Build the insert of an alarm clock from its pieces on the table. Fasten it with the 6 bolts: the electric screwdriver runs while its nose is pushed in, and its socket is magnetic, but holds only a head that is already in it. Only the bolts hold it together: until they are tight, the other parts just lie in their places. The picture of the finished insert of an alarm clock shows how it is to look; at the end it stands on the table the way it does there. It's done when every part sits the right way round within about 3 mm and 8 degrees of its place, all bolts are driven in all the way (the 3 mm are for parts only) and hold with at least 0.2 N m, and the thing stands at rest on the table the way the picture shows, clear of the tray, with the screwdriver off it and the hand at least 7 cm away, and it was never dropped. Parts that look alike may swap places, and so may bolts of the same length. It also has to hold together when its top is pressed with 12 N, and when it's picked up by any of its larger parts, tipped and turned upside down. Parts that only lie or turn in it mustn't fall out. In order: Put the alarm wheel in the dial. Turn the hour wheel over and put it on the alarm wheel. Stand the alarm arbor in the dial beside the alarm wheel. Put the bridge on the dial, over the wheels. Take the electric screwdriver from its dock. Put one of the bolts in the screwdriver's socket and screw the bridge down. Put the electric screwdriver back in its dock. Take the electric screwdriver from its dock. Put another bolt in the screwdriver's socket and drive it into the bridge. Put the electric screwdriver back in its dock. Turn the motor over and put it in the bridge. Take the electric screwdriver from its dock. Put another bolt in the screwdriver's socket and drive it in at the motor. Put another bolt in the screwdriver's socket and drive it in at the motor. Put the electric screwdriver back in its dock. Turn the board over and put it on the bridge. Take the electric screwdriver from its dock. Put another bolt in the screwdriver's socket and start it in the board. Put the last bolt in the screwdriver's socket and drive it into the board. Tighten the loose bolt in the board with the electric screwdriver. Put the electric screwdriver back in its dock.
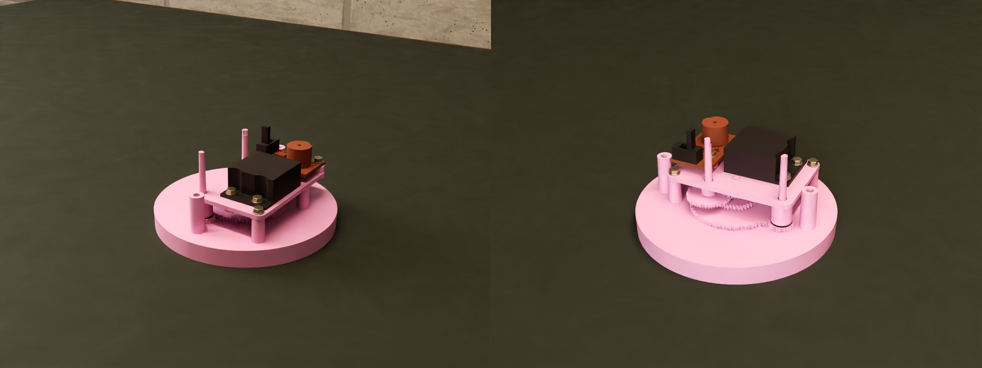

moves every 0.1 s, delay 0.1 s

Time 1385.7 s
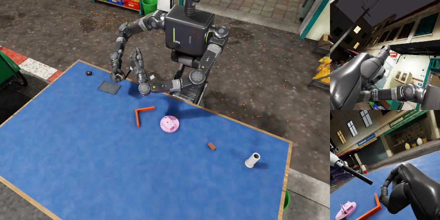C554 R430726473567529431441464428000t519539606i519551608m506545563r490543556l478542551e424715599 L466679484529488595575564486000t565405579i522454586m505460580r489464575l471453575e544700449

Rt499505497
hold
hold
hold
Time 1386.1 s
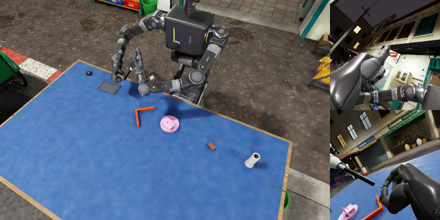C554 R431725472567527431440464428000t518539606i519551608m506545563r490543556l478542551e425716599 L465679484529488595575564486000t565405579i522454586m505460580r489464575l471453575e544700449

hold
hold
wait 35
L501500499500501501500
L501503497501501502500
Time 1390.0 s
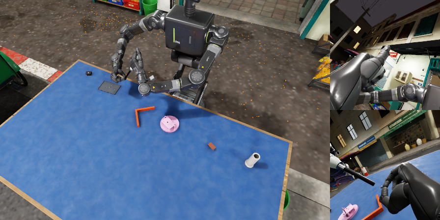C554 R431725472567527431440464428000t518539606i519551608m506545563r490543556l478542551e425716599 L465679483529488595575564485000t565405579i522454586m505460580r489464575l471453575e543700449

L500505496502501502500e490499506
L499506495502502502500
L500504495501502502500
R501498501
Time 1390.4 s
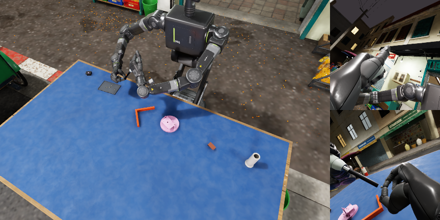C554 R431725472567527431440464428000t518539606i519551608m506545563r490543556l478542551e425716599 L465682481531485594573566486000t565405579i522454586m505460580r489464575l471453575e540700452

hold
Li500501495
hold
L501498501
hold
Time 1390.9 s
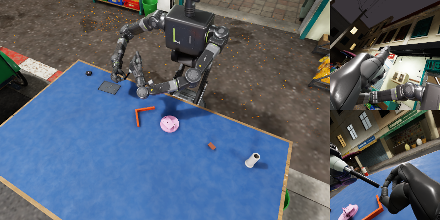C554 R431725473567527431440464428000t518539606i519551608m506545563r490543556l478542551e425716599 L465682481532485594573567486000t565405579i522454585m505460580r489464575l471453575e539700452

hold
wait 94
Rt500505498 L501498501
L500499501
L500500501
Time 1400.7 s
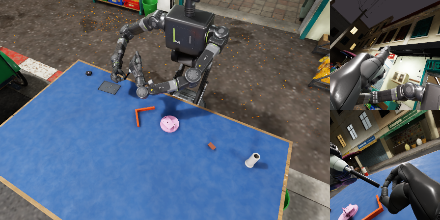C554 R430725473567527431440464428000t518539606i519551608m506545563r490543556l478542551e425716599 L464682481532485594573567486000t565405579i522454585m505460580r489464575l471453575e539700452

hold
L501500501
L501500501
L501501501
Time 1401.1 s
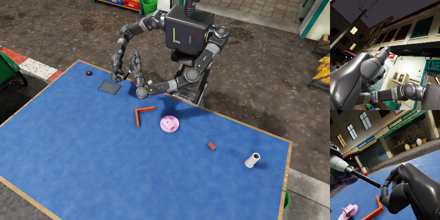C554 R430725473567527431440464428000t518539606i519551608m506545563r490543556l478542551e425716599 L464683481532485594573567486000t565405579i522454585m505460580r489464575l471453575e538700453

L501500501
hold
hold
hold
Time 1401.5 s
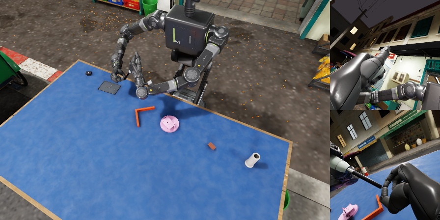C554 R431725473567527431440464428000t518539606i519551608m506545563r490543556l478542551e425716599 L464683481532485594573567486000t565405579i522454585m505460580r489464575l471453575e538700453

Li500501496
Lm500500495
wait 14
L501499501
hold
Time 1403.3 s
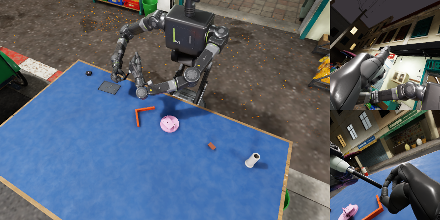C554 R430725473567527431440464428000t518539606i519551608m506545563r490543556l478542551e425716599 L464683481532485594573567486000t565405579i521454586m505461580r489464574l471453575e538700453

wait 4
Rt500504498i501495497
Rt500503498i501496497
Rt500502499i500497498
Rt500501499m500500501r500500501l500500501
Ri500498498m500500502r500499502l501499502
Ri500498499m500499503r500499503
Rt500501500m500499504r500499503l501499502
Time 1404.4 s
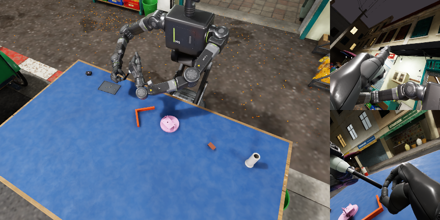C554 R430725473567527431440464428000t518539606i519551608m506544564r490542558l479541553e425716599 L464684481532485594573567486000t565405579i521454585m505461580r489464574l471453575e538700453

Rl500499502
Ri500499499m500500503r500499502
Rl500500502 L502498500
L503497500500500501500
Rm500500501r500500501 L504495500
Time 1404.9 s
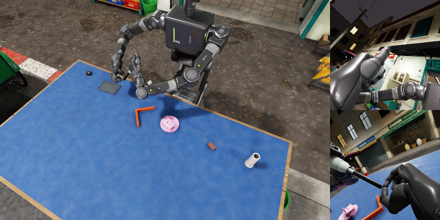C554 R430725473567527431440464428000t518539606i519552608m506543568r490541561l478540555e425716599 L464683481532485594573567486000t565405579i521454585m505461580r489464574l471453575e538700453

Ri500498499m500500501 L504494500
L504494500r499500496
Rm500500501r500500501 L504495500
L504495500e502494495
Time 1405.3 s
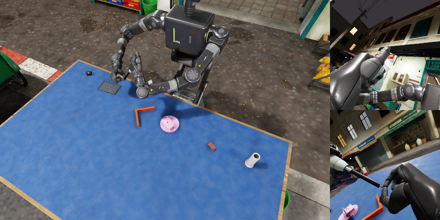C554 R430725473567527431440464428000t518539606i519551607m506543569r490541562l478540556e425716599 L465682481532485594573567486000t565405579i521454585m505461580r489464574l471453575e539700452

L504495500r500500496
R502499500 L503495500
hold
hold
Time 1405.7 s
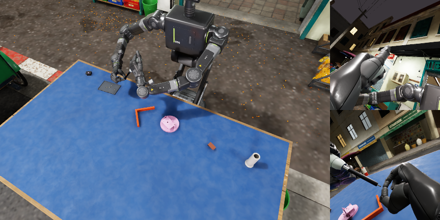C554 R431725472567527431440464428000t518539606i519551607m507543569r490541562l479540556e425716599 L465681480532485594573567486000t565405579i521454585m505461580r489465574l471453575e540698451

hold
hold
hold
hold
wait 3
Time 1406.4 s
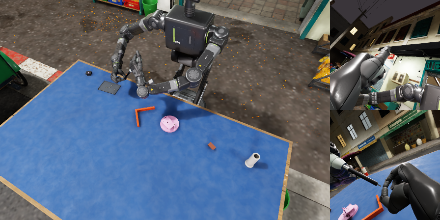C554 R431725472567527431440464428000t518539606i519551607m507543569r490541562l479540556e425716599 L465681481532485594573567486000t565405579i521454585m505461580r489465574l471453575e540698451

hold
hold
hold
hold
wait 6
